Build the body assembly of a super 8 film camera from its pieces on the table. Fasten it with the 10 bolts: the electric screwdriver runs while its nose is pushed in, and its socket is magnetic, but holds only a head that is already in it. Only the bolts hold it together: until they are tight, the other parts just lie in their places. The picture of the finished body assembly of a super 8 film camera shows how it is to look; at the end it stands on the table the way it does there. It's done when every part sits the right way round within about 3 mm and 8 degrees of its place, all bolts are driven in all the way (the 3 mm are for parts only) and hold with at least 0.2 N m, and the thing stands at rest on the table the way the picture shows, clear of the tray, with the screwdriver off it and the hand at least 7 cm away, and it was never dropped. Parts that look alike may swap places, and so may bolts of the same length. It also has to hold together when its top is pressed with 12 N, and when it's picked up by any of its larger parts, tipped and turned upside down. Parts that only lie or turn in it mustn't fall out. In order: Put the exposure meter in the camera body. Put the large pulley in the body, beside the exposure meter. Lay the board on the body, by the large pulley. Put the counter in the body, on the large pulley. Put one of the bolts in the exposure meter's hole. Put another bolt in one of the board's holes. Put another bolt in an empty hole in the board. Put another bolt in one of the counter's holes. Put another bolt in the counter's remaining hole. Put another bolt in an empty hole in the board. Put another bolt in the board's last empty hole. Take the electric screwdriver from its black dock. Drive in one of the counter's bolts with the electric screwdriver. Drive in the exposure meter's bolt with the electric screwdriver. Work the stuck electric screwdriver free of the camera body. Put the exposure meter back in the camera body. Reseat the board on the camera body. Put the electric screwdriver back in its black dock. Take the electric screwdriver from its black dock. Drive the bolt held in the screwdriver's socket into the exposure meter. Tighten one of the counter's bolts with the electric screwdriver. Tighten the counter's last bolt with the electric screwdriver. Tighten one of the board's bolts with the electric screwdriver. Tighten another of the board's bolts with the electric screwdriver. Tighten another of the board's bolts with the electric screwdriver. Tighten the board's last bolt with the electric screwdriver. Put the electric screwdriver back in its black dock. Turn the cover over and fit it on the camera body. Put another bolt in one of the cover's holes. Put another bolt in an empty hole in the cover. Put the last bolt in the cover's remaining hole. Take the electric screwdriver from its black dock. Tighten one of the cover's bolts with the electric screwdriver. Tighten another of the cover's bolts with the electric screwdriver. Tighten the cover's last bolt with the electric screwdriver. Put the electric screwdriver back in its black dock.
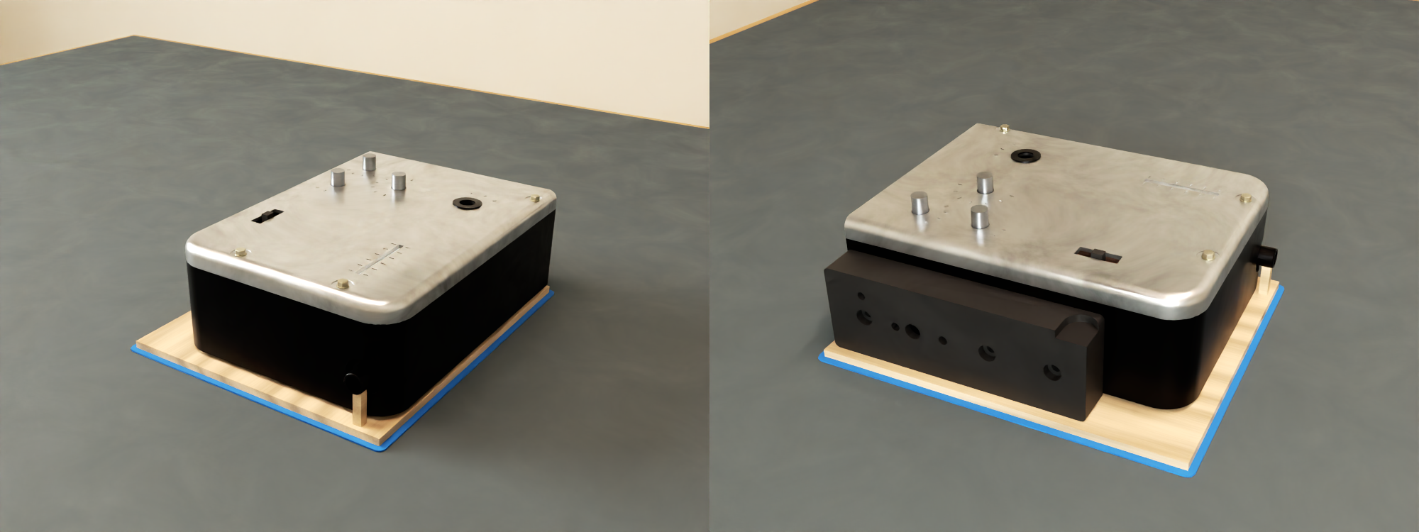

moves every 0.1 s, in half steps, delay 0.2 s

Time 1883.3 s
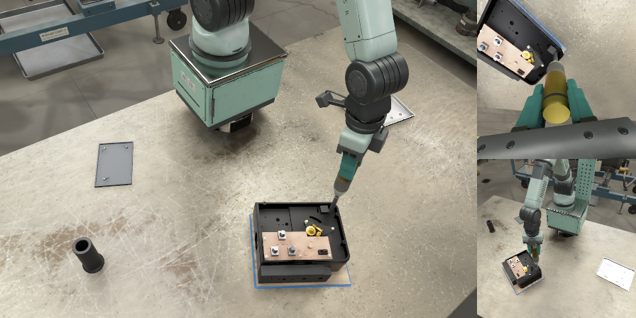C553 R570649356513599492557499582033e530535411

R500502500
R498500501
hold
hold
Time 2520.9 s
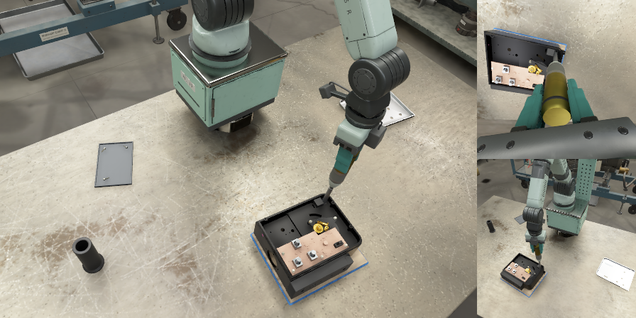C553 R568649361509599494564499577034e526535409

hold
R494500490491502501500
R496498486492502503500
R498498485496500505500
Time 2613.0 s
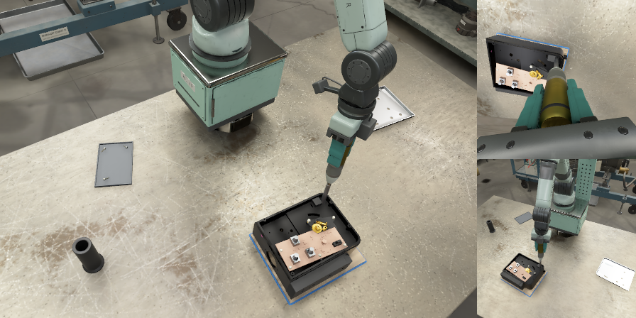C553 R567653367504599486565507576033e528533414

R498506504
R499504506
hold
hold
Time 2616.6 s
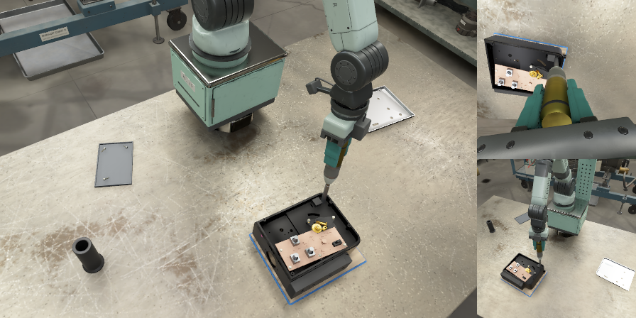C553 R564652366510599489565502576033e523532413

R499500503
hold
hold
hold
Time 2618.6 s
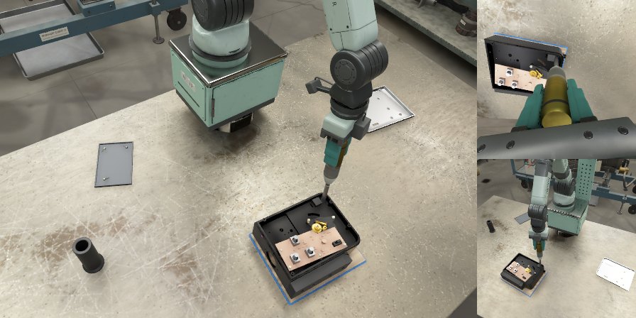C553 R564651366510599490565501576033e523532413

R491500494508500495500
R493500493508500497500
R500498488512500500500
R503500489511498503500
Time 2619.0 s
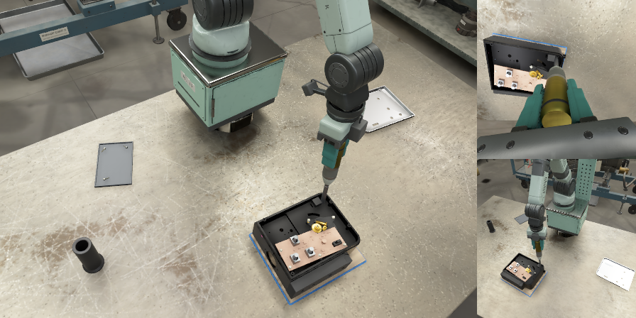C553 R563651365513599493564497576033e521532411

R504502488514498503500
R503500486512500504500
R502498492509500504500
R501498497506500501500
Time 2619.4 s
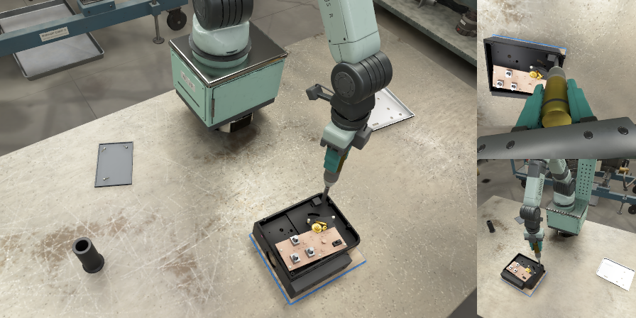C553 R564651362510599500564493576033e521535406

R496500498505500497500
R493500497504500495500
R494500499
R497498499
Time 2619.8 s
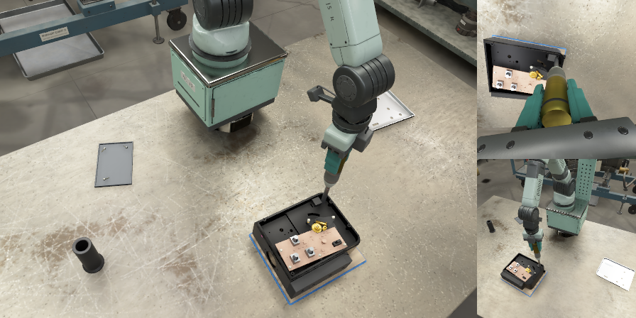C553 R563651362512599500564492576033e521535406

R497500499
R499498498
hold
hold
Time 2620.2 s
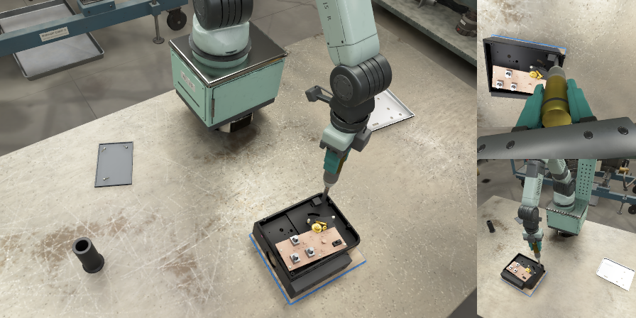C553 R563651361512599501564492577033e520535406

R497498499
hold
hold
R499502498
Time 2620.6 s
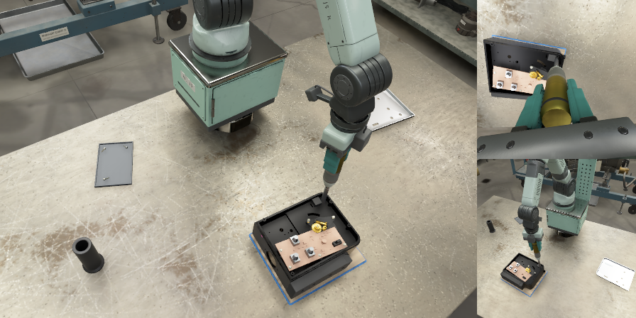C553 R563651362512599500564492576033e520535406

R497500499
hold
hold
hold
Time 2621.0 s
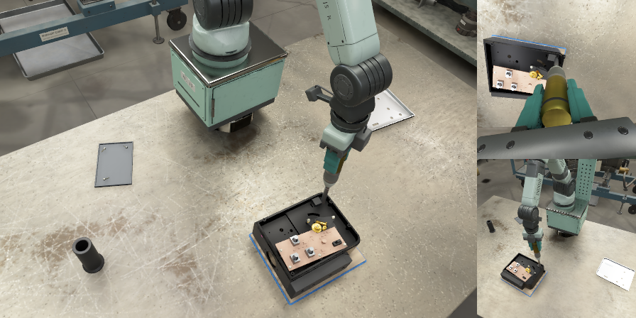C553 R563651362512599500564492576033e520535406

hold
hold
hold
hold
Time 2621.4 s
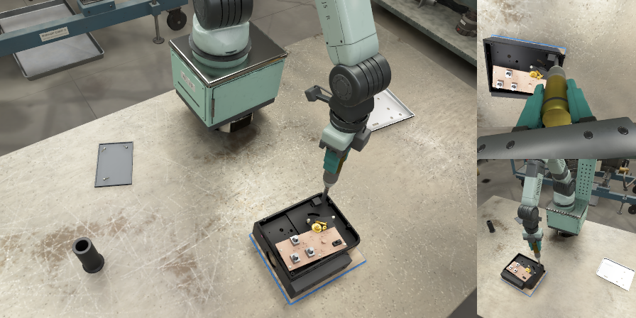C553 R563651362512599500564492576033e520535406

hold
hold
hold
hold
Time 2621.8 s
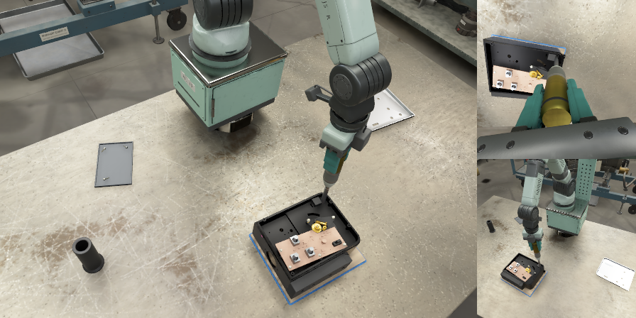C553 R563651362513599500564492576033e520534406

hold
R493504497506498499500
R493502497507498496500
R494502494508500497500
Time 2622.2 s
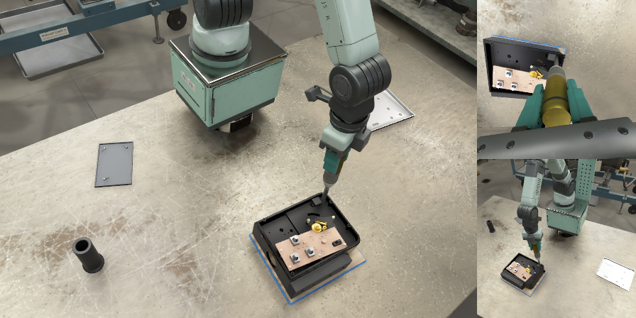C553 R563651361513599500564492576033e520535406

R500500496508500502500
R505502497508500505500
R507502496509500506500
R511500495508500509500
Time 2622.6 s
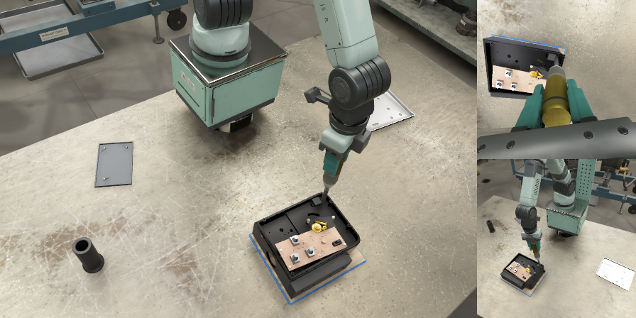C553 R563650360513599503564490576033e519535405

R510500494508498509500
R507500496508500505500
R503502493
R499504494506500499500
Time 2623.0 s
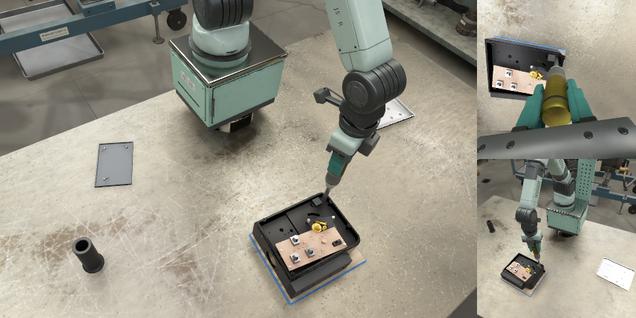C553 R565650360507600505564492576033e523537404

R496502493508500497500
hold
R500500496
hold
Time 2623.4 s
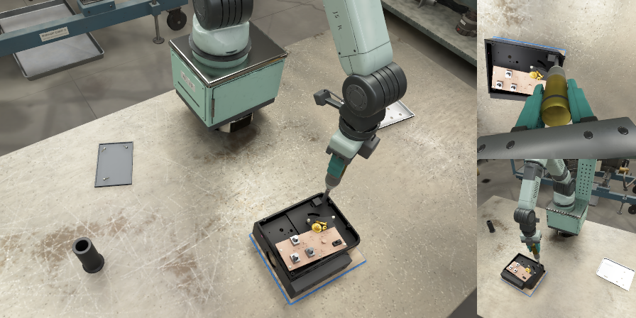C553 R565650359508599507564490576034e522537403

hold
hold
hold
hold
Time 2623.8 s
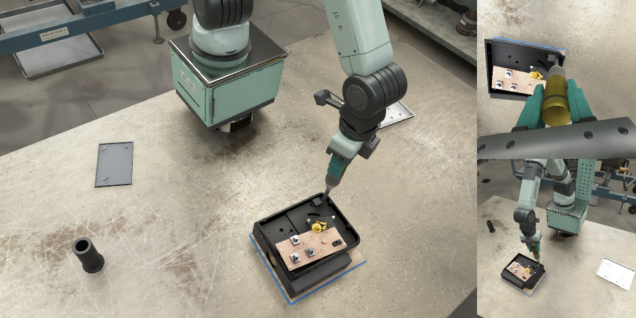C553 R565650359508599507564490576033e523537403

hold
hold
hold
hold
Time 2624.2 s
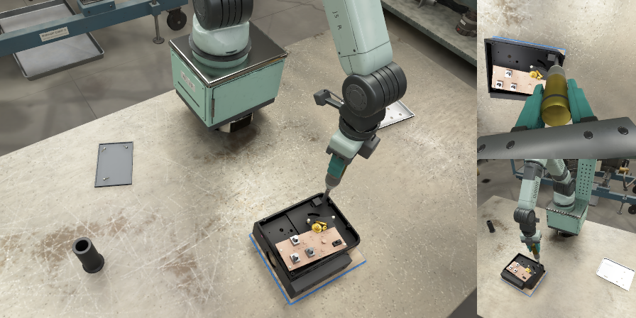C553 R565650359508599506564490576034e522537403

R499500498
R499504498
R499502498
hold
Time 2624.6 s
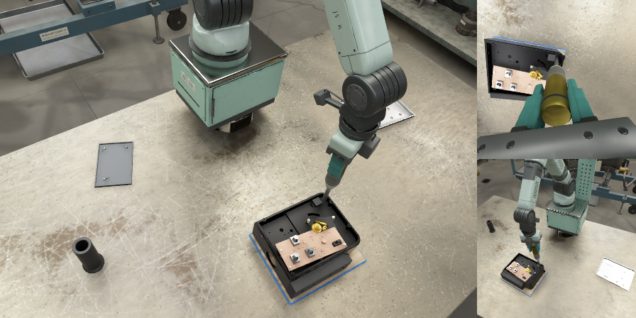C553 R565650359508599506564490576034e522537403

hold
hold
hold
hold
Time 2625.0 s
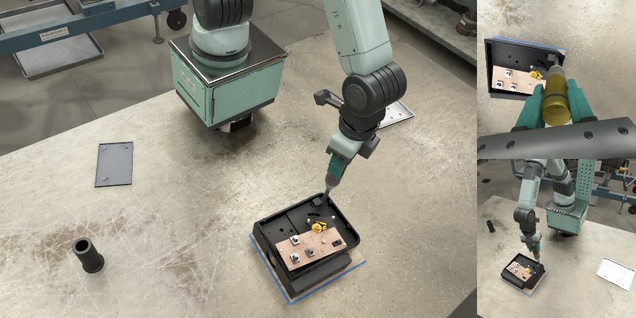C553 R565650359508599507564490576033e522537403

hold
hold
R497502499504500500500
R493500497505500497500
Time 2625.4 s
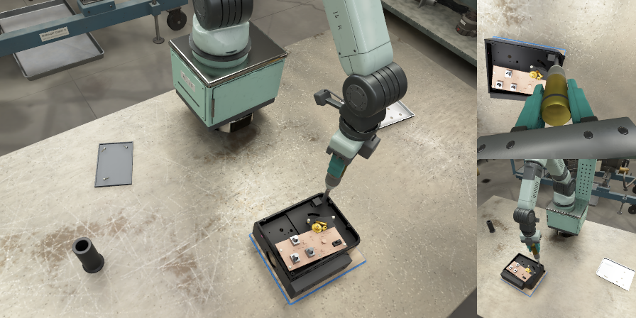C553 R565650359508599507564490576034e522537403

R490500499504500495500
R492500498
R496498500
R500498500504498502500
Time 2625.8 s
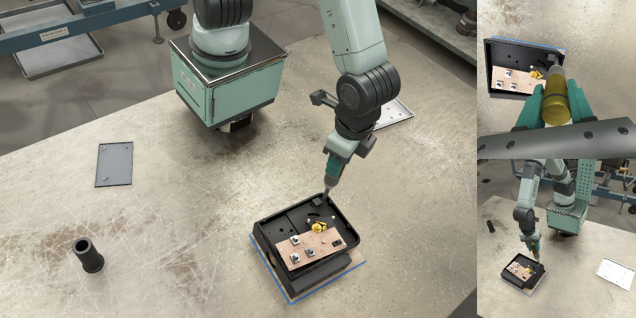C553 R564650359511599506564488576034e521537403

R503498501502500503500
R507500500503500505500
R507498500502500503500
R503496498
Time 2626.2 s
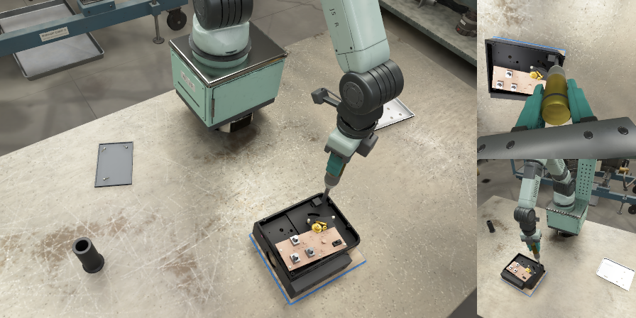C553 R564650360509599505564491576033e522536404

hold
R495498496506500499500
R495498496
R495498496506500499500
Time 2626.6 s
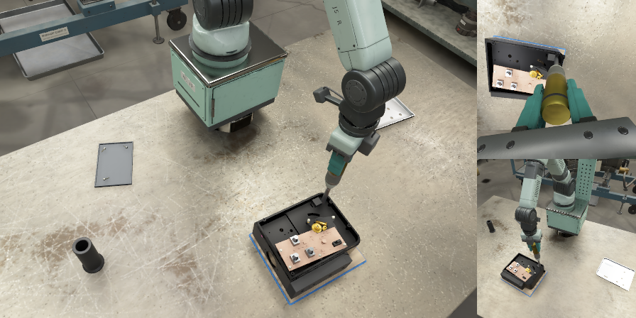C553 R565649360508600505564491576034e522536404

hold
R499498498
hold
hold
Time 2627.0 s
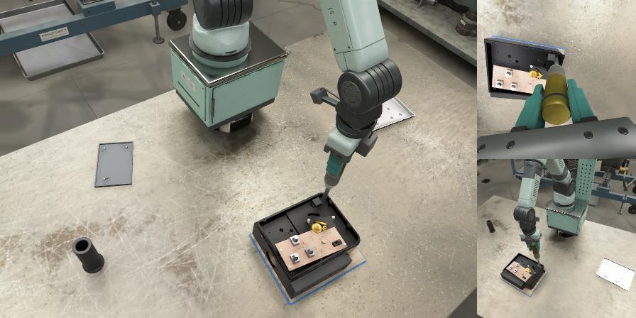C553 R564649359510599505564489576033e521536404

hold
hold
hold
hold
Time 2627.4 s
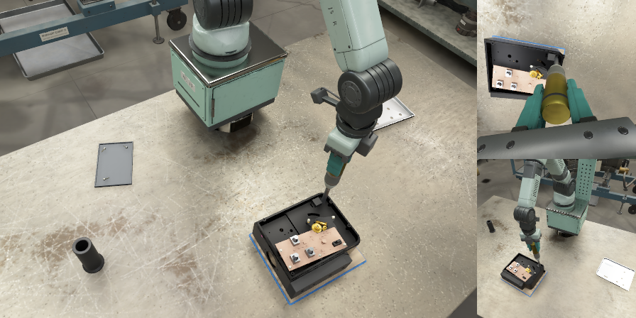C553 R564649359510599506564489576034e521536404

hold
R499502498
R500500500
hold
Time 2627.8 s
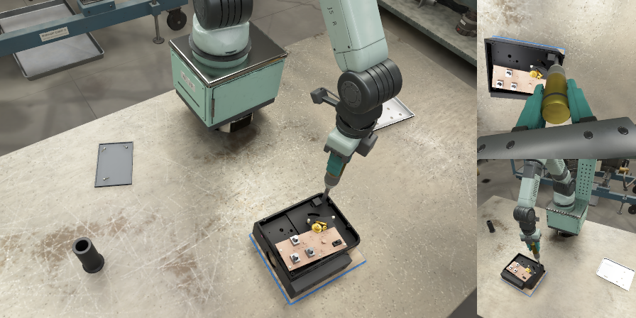C553 R564649359510599506564489576034e521536404

hold
hold
hold
hold
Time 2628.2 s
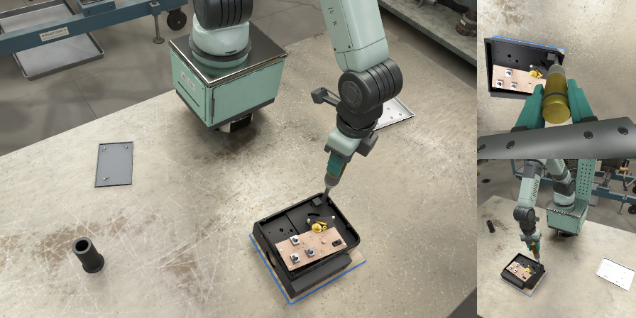C553 R564649359510599506564489576034e521536404

hold
hold
hold
hold
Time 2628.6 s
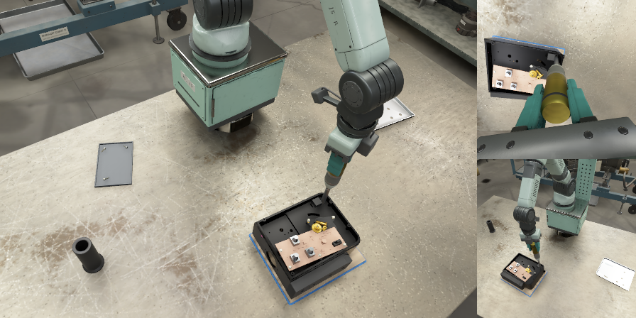C553 R564649359510599506564489576034e521536404

hold
R499502498
R497502495507498500500
R496502493
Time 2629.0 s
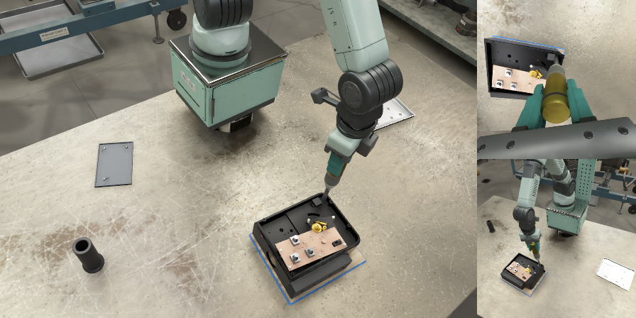C553 R564649359510599506564489576033e521536403

R500502496506500501500
R503500498505500504500
R509500499504500507500
R513500502502500511500
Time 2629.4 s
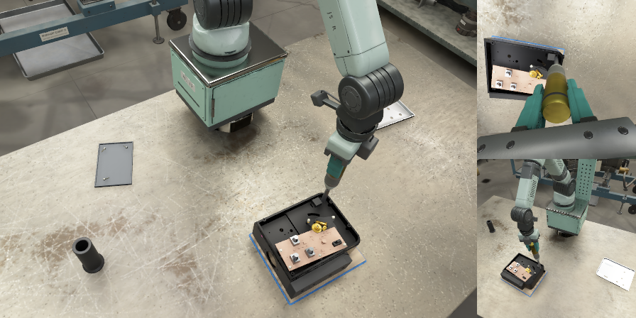C553 R564649358510599509564487576034e521537402

R515500502500500512500
R513500502502498511500
R507500500
R503500498502500503500
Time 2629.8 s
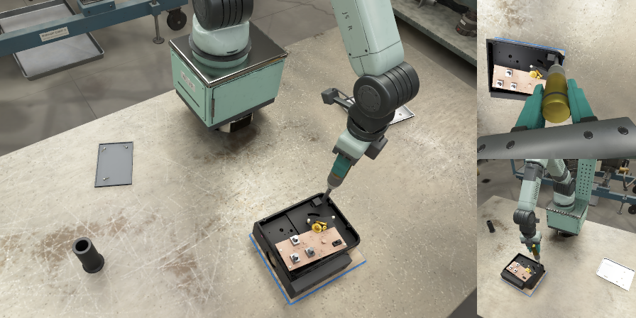C553 R567649358504600508565491576034e525538402

R501502494506500501500
R500502493
R502500496504500502500
hold
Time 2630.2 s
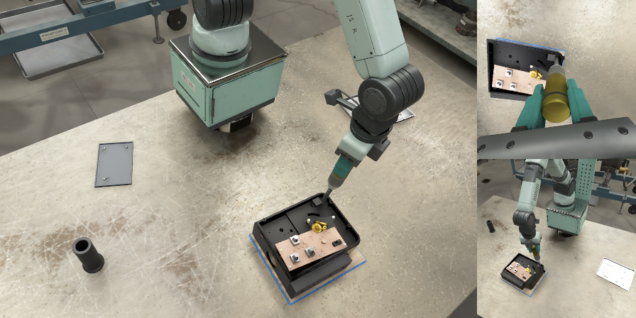C553 R567649358503599510564491576033e526539401

hold
hold
hold
hold
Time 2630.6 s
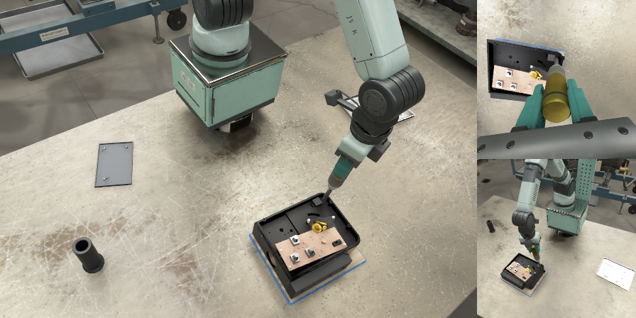C553 R567649358502599511565490576033e526539401

R501500497
hold
hold
R504502500
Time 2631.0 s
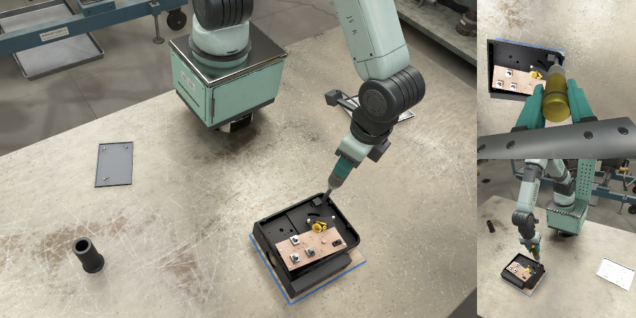C553 R567649358503599511565490576033e525540401

R503500498
hold
Re507502500
hold
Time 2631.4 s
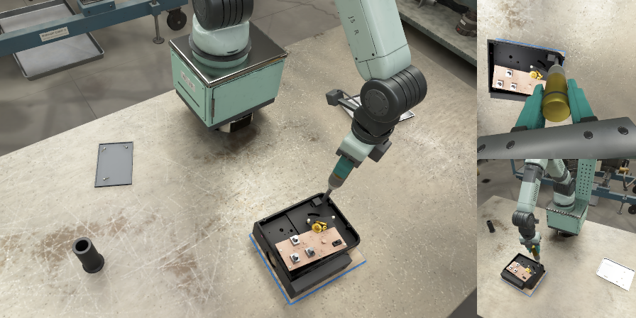C553 R567649358502599511565490576034e526540401

hold
hold
hold
hold
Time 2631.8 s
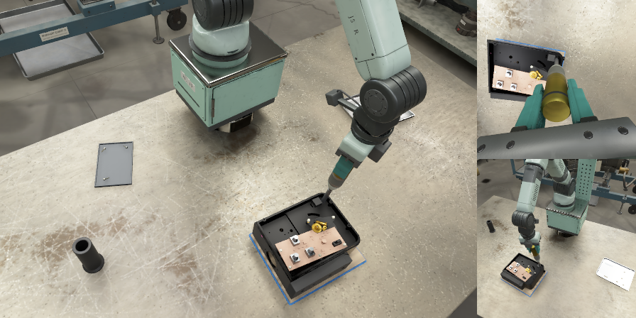C553 R567649358502599511565490576034e526540401

R502504499
R502502499
hold
R501500497
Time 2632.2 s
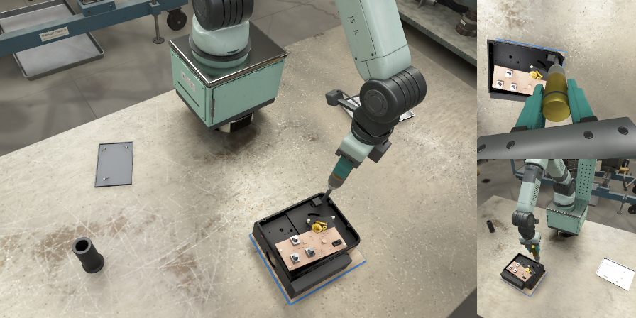C553 R567649358502599511565490576034e526540401

R499500494503500498500
R496502493505500497500
R499500494
R502496499
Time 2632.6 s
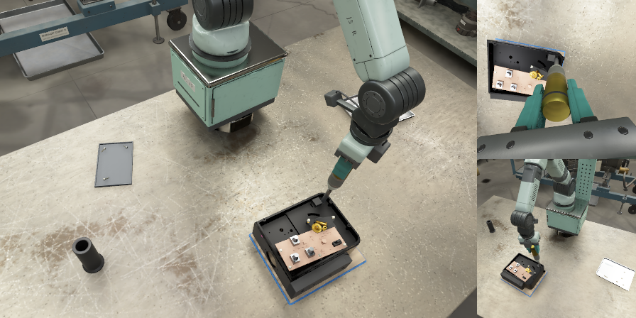C553 R567649357503599512565489575034e526540401

R506496501499500503500
R509496506496498505500
R509496506496498505500
R507496503497500502500
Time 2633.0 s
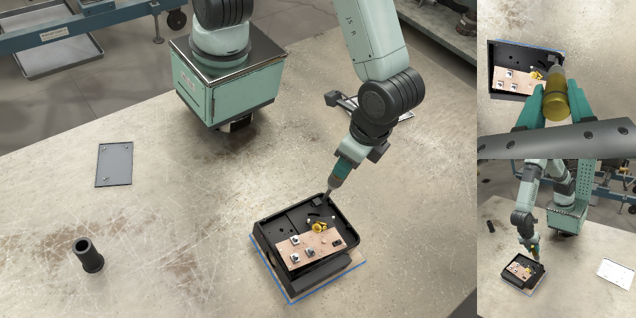C553 R567648357502599512565490575034e526540401

R506498501
R503498498501498502500
R500498493504500500500
R500498493
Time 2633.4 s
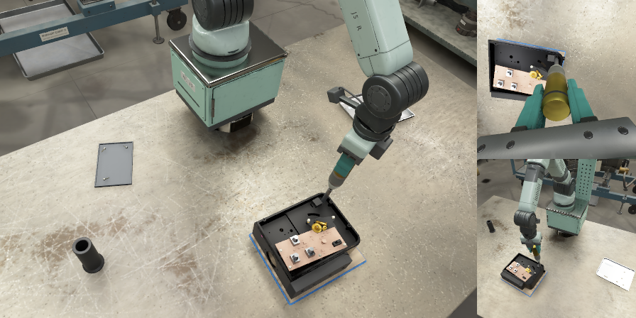C553 R568648358501600510564492576033e527539402

hold
hold
hold
R501496497
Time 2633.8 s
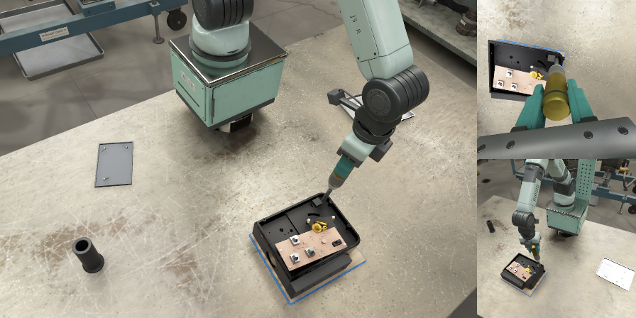C553 R567648358501599511565491576034e527540402

R502498499500498500500
hold
hold
hold
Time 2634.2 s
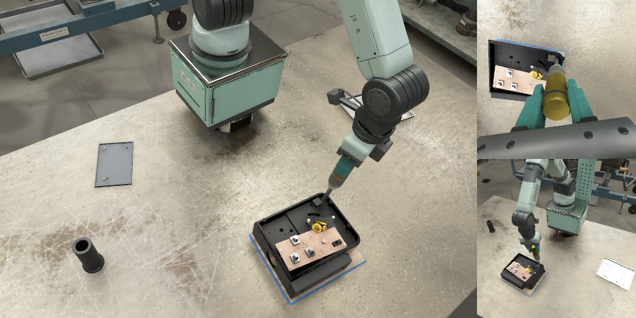C553 R567648358501599511564490576034e527540401

hold
hold
hold
hold
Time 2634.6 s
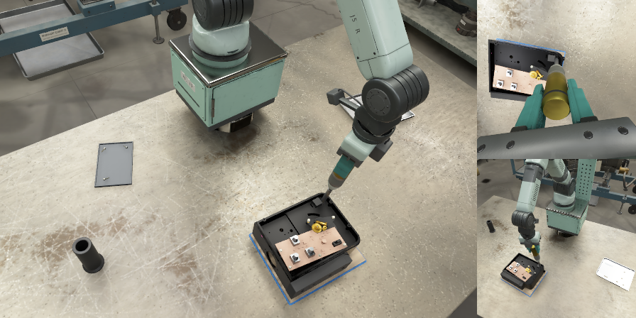C553 R567648357501599512564490576034e526540401

hold
hold
hold
hold
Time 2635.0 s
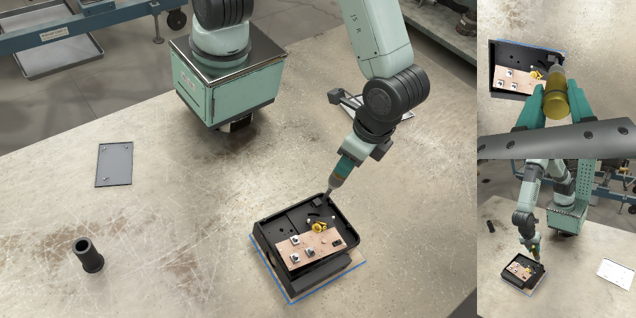C553 R567648358501599512564490576034e527540402

hold
hold
hold
hold
